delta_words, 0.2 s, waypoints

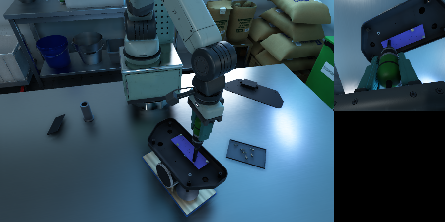R 100 481 423, -2 100 -1, -39 0 92, 36. Camera 1517, 1 69 72, 100 -2 0

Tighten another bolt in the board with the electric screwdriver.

R down 2 close 10
